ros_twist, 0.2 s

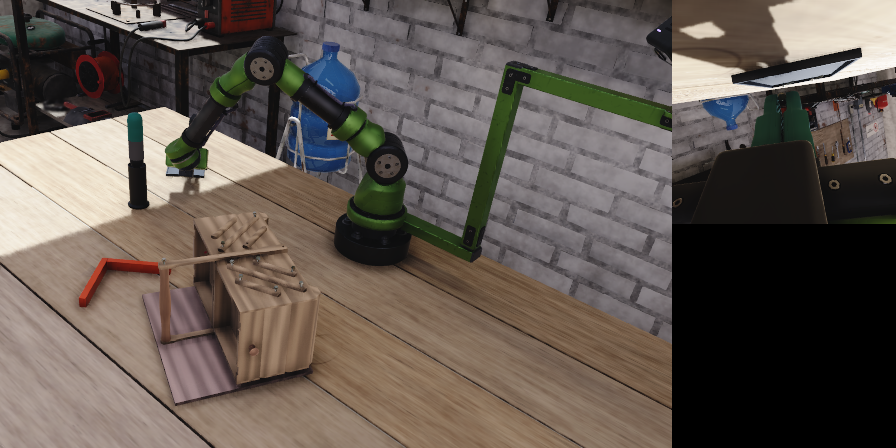R 88 -519 38, -62 -61 -49, 70 -71 2, 6. Camera 1016 626 708, -71 -51 -49, -63 77 12

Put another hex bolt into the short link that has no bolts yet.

twist: {linear: {x: 0.086, y: 0.113, z: 0.105}, angular: {x: 0.02, y: -0.55, z: -0.19}}
gripper: {position: 0.000}
